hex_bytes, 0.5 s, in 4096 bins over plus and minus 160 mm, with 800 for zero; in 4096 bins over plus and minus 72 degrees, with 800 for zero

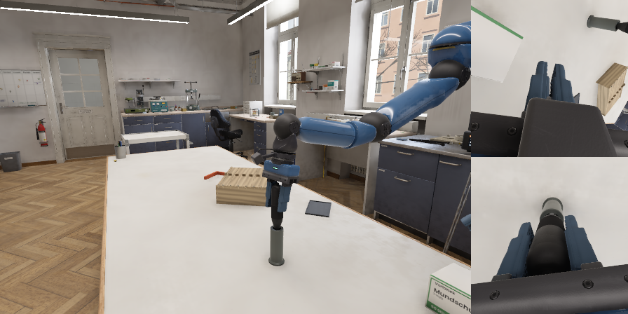R 109 317 739, -14 98 -12, -64 0 77, 36. L 490 279 532, -64 73 26, -56 -67 48, 7. Base. Camera 501, 0 23 97, 100 2 0

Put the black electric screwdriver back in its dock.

7DE7F486F800800800B3F800800800800800800E85800800800
